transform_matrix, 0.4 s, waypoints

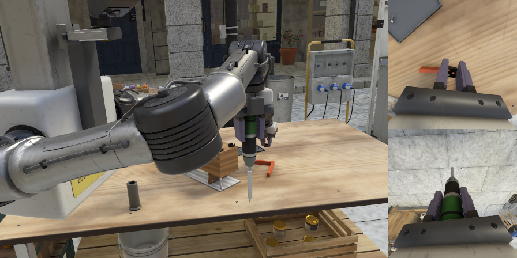R 469 52 383, 0 -1 -100, 88 47 0, 33. L 486 772 97, 7 30 -95, 97 -23 0, 18. Base. Camera 532 -665 629, -25 92 -30, 97 24 -6
right matrix: -0.468 0.884 0.003 0.469 0.884 0.468 -0.010 0.052 -0.010 -0.002 -1.000 0.383; gripper: 0.033
left matrix: 0.217 0.974 0.071 0.486 0.927 -0.228 0.298 0.772 0.306 0.001 -0.952 0.097; gripper: 0.018
base: 0.000 0.000 0.000

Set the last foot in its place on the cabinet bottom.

right matrix: -0.466 0.885 0.003 0.469 0.885 0.466 -0.009 0.053 -0.009 -0.001 -1.000 0.385; gripper: 0.001
left matrix: 0.204 0.977 0.066 0.486 0.929 -0.214 0.302 0.774 0.309 -0.001 -0.951 0.097; gripper: 0.000
base: 0.010 -0.028 0.087
